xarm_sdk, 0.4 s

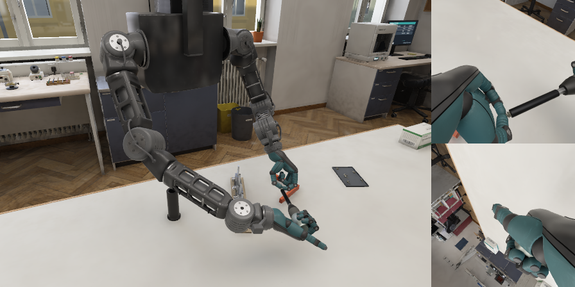R 687 59 180, 39 78 50, 36 37 -86, 0, tips 65 95 80, 22 33 67, 5 31 61, -11 32 66. L 492 111 114, 32 -55 -77, -63 -73 26, 0, tips 18 -40 106, 19 -53 108, 6 -44 65, -10 -43 58. Base. Camera 997 -493 685, -74 49 -46, 55 84 1
right.set_servo_cartesian([687.2, 59.1, 180.4, -60.0, -7.8, -31.0])
right.set_gripper_position(0)
right.move_thumb(65.0, 95.5, 79.6)
right.move_index(21.6, 33.5, 66.9)
right.move_middle(4.6, 30.8, 60.6)
right.move_ring(-11.1, 32.4, 65.6)
left.set_servo_cartesian([492.2, 110.6, 113.6, 161.0, -35.9, -29.3])
left.set_gripper_position(0)
left.move_thumb(17.9, -40.3, 105.9)
left.move_index(19.4, -53.3, 107.7)
left.move_middle(6.2, -44.1, 64.8)
left.move_ring(-9.9, -42.6, 57.6)
base.move(0.0, 0.0, 0.0)

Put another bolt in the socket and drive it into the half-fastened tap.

right.set_servo_cartesian([687.4, 59.5, 180.7, -60.2, -7.6, -31.0])
right.move_thumb(63.1, 96.4, 79.7)
right.move_index(21.5, 36.0, 61.8)
right.move_middle(4.7, 34.6, 57.1)
right.move_ring(-11.5, 35.2, 61.0)
left.set_servo_cartesian([493.6, 111.4, 110.0, 161.2, -32.9, -28.3])
left.move_thumb(18.6, -42.3, 105.7)
left.move_index(20.0, -49.5, 104.8)
left.move_middle(6.2, -44.1, 64.7)
left.move_ring(-9.9, -42.6, 57.5)
